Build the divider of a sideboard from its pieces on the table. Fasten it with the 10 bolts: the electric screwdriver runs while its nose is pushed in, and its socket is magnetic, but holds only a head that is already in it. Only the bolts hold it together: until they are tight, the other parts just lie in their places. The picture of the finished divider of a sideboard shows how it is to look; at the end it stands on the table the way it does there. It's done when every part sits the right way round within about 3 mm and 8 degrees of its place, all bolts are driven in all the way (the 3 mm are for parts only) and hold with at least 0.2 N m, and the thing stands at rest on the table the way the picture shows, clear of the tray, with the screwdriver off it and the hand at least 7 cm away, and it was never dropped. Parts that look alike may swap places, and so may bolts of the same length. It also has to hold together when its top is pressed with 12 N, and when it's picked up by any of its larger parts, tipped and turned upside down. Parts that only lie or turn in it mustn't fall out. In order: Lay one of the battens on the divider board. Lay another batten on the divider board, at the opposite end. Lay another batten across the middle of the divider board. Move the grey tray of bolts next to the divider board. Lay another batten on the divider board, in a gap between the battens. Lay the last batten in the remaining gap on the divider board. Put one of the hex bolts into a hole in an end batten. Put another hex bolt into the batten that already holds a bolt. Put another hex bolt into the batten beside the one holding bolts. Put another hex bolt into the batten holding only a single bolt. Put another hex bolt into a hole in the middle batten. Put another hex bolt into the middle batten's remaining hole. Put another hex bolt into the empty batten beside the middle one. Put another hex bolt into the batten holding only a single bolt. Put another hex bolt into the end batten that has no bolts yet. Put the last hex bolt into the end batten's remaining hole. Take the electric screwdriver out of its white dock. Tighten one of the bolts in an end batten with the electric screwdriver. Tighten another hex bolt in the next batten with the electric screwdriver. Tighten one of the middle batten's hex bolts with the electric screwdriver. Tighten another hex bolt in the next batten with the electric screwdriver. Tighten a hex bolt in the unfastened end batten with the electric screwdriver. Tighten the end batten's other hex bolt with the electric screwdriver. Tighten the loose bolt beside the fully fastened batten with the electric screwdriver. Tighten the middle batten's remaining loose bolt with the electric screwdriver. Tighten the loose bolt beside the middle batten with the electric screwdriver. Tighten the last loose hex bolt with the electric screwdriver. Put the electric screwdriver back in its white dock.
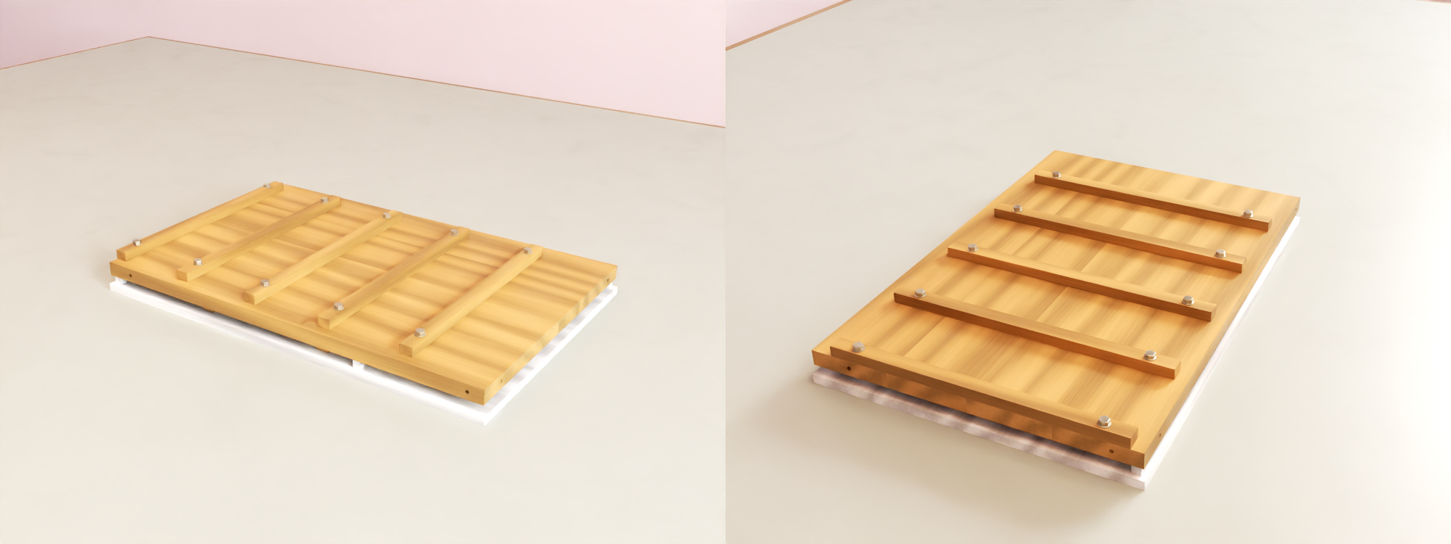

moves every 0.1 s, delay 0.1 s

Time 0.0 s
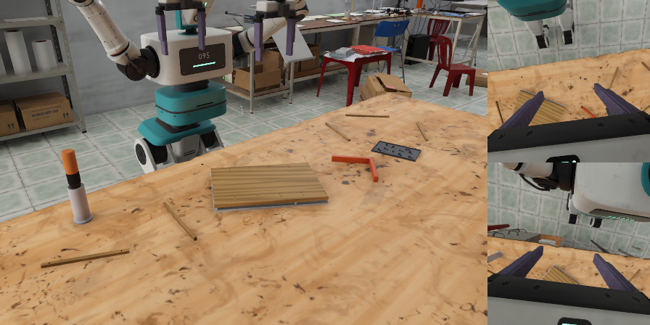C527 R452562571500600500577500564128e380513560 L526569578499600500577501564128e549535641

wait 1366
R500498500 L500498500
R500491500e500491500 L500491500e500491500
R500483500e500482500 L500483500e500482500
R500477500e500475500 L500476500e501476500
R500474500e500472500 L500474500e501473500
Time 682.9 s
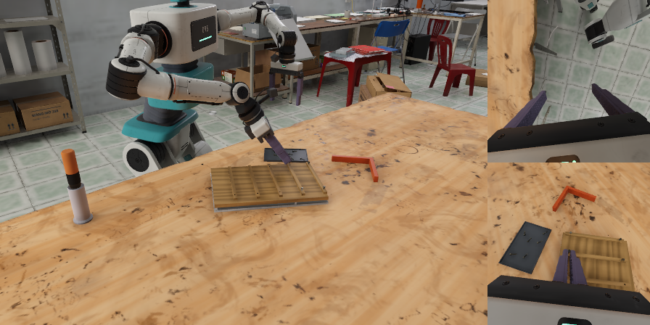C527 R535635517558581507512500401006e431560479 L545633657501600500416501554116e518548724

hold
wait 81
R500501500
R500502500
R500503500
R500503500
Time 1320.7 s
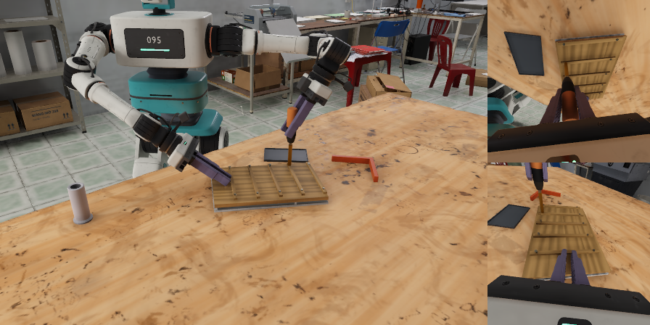C527 R490638492581557493491499400012e378572537 L531612517451587491519501402030e567563597

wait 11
L500509498500499500500
L500509498500498500500
L501508498500498500500
L501506498500498500500
L501504498500497500500
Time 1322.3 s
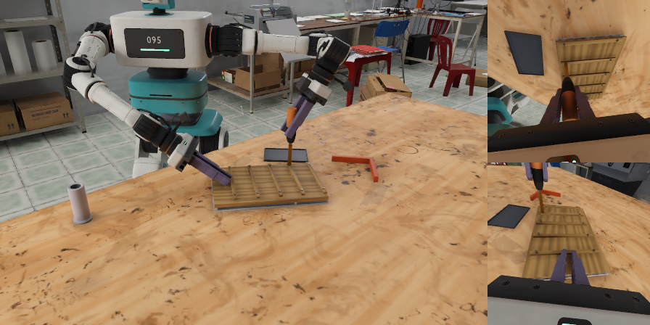C527 R490638492581557493491499400012e378572537 L531612517452587491521501402030e567563598

L501502499
L501500499
L501498498
L500496498
L499492499
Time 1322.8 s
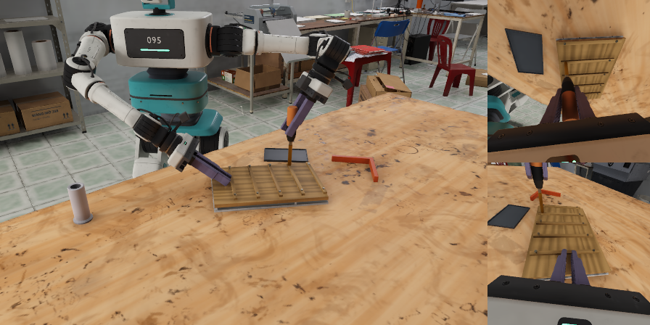C527 R490638492581557493491499400012e378572537 L532611517452587489523501403030e567563598

L494489498
L488490498500501501500
L478492497500502501500
L473496496500503500500
L474500496
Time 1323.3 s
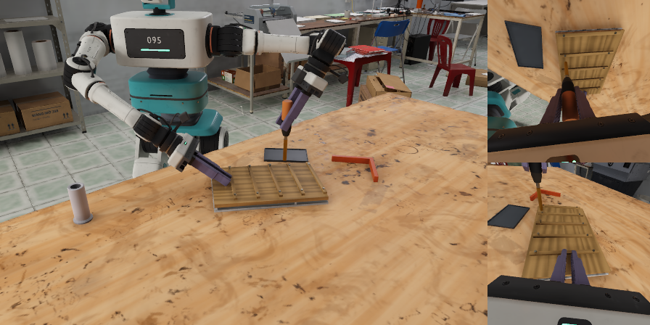C527 R490638491581558493491499400012e378572537 L526605516451587490522501402030e567562596

L479503496500502501500
L488504497
L495504498
hold
L500501499
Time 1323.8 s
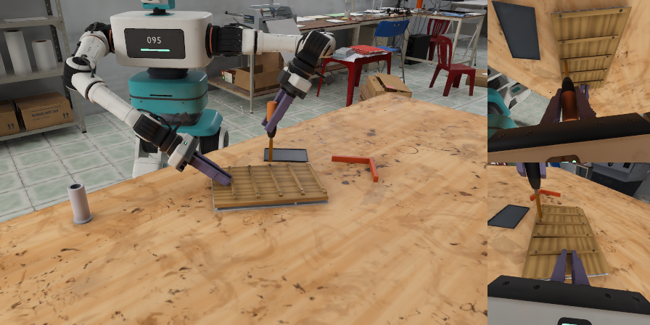C527 R490638491582557493491499400012e378572537 L516606514451587491519501402030e567561593

hold
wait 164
L501502500
L501503500
L501504500
L501505500
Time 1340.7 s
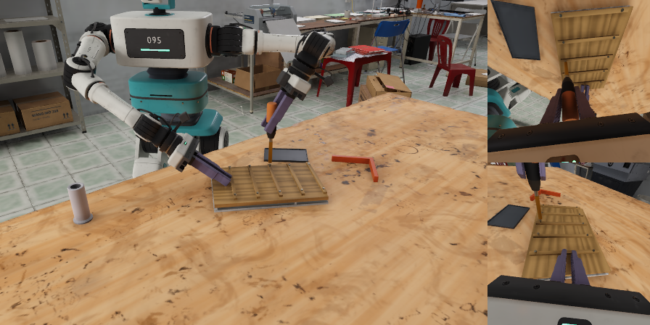C527 R490638491582557493491499400012e378572537 L516607515451587491519501402030e567561593

L501505500
L501503499
L501502499
L500502499
hold
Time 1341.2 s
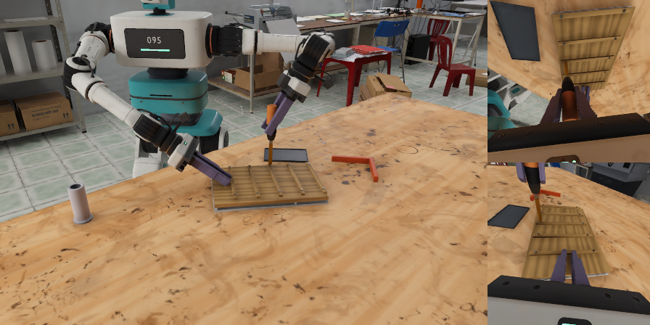C527 R490638491582557493491499400012e378572537 L517609515451587491519500402030e567561594

hold
hold
L501500499501500500500
hold
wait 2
L501501499
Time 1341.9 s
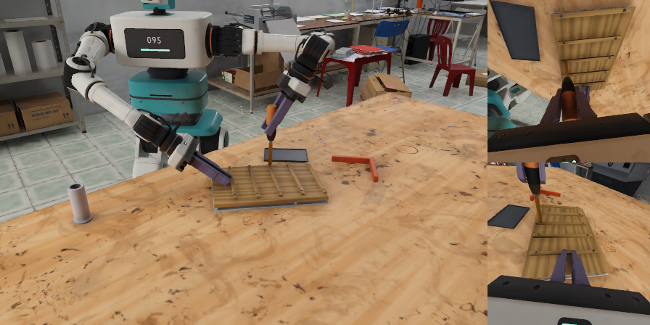C527 R490638491582557493491499400012e378572537 L516609515451587491519501402030e567561594

hold
hold
L501501499501500499500
hold
hold
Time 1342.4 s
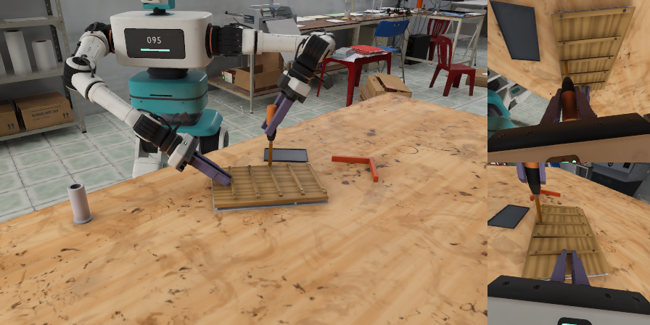C527 R490638491582557493491499400012e378572537 L516609515451587491519501402030e567561594

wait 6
L500501499
L500503499
L500504499
L501506499
L501507499
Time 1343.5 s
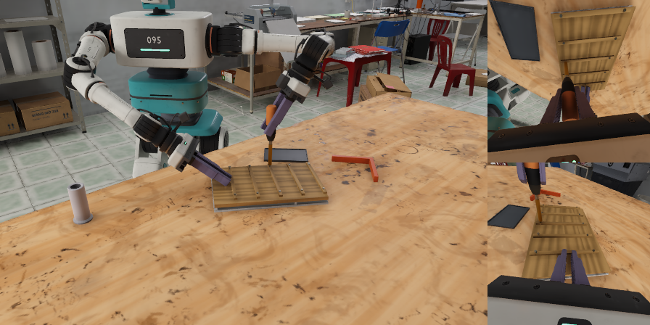C527 R490638491582557493491499400012e378572537 L516609515451587491519501402030e567561594

L501508499
L501509499
L501509499
L500509500
hold
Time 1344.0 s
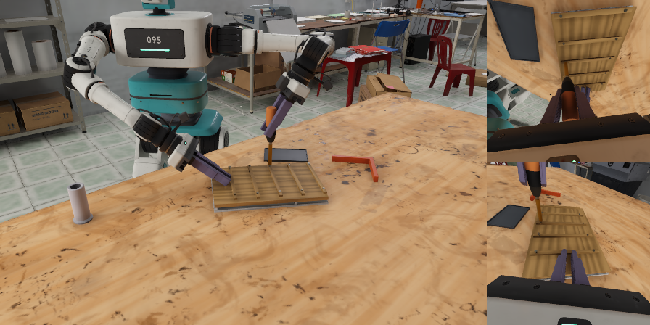C527 R490638492582557493491499400012e378572537 L516610515451587491519501402030e567561593

L501509499
hold
L501509500
L501509500
hold
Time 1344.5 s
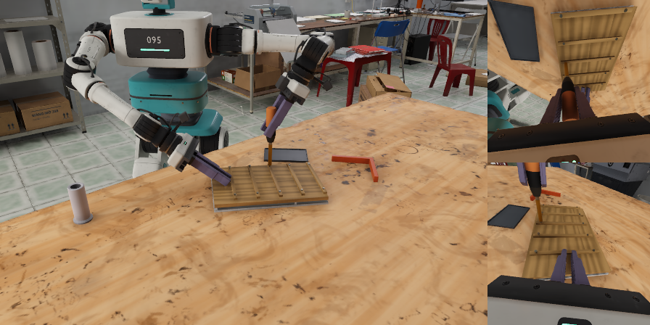C527 R490638492582557493491499400012e378572537 L516610515451587491519501402030e567561594

L501509499
hold
L501510500
Le500505502
hold
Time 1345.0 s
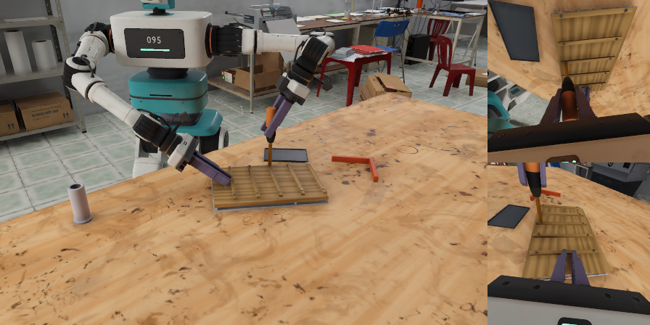C527 R490638492582557493491499400012e378572537 L516611515451587491519501402030e567561594

hold
L501510499
hold
hold
L501510500
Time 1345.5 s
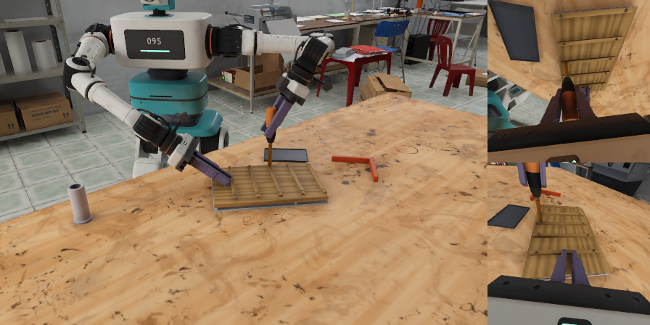C527 R490638492582557493491499400012e378572537 L516611515451587491519501402030e567562593

hold
hold
hold
hold
hold
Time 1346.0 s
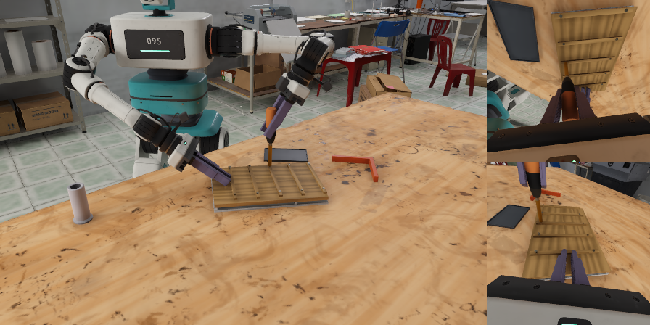C527 R490638492582557493491499400012e378572537 L516611515451587491519501402030e567562594

hold
hold
L501509499
hold
L501510499
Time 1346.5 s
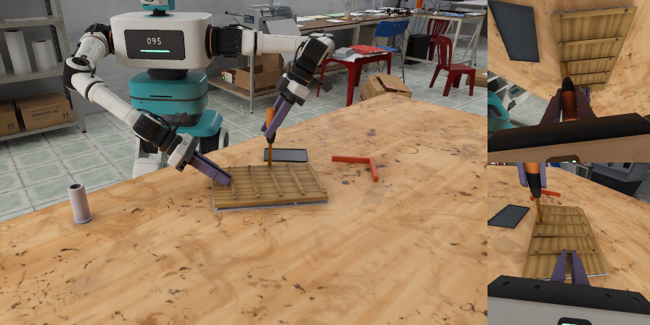C527 R490638492582557493491499400012e378572537 L516611515451587491519501402030e567562594

hold
hold
hold
L501510500
hold
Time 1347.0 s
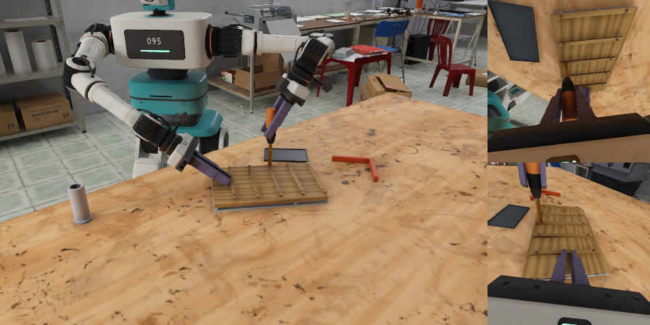C527 R490638492582557493491499400012e378572537 L516611515451587491519501402030e567562593

hold
L501510499
hold
hold
hold
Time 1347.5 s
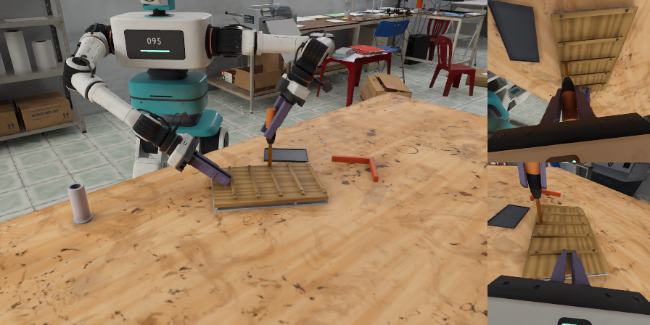C527 R490638492582557493491499400012e378572537 L516611515451587491519501402030e567562593

hold
hold
hold
hold
hold
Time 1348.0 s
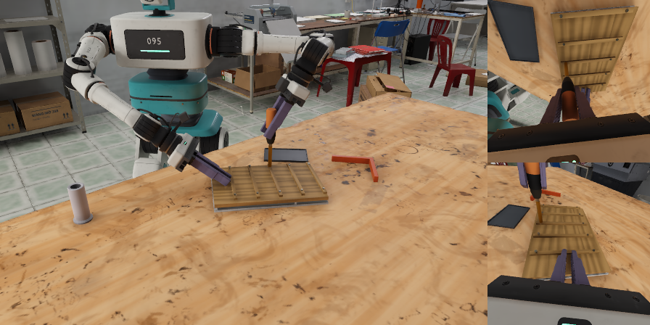C527 R490638492582557493491499400012e378572537 L516612515451587491519501402030e567562594

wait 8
L501509499501499500500
L501508499501498500500
L501507499500497500500
L501505500
L501503499501498500500
L501501499
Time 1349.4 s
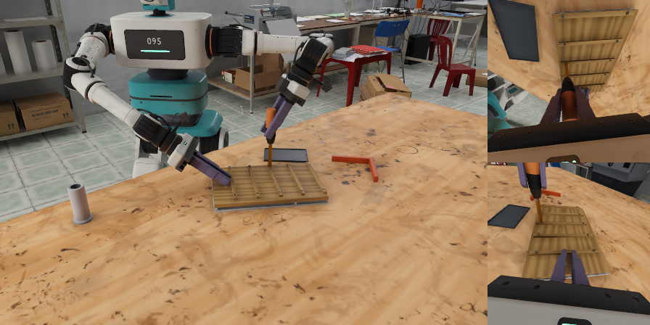C527 R490638492582557493491499400012e378572537 L516611515451587489522500403030e567562595

L501499500
L501497500
L500494499
L496490499
L491489498500501500500
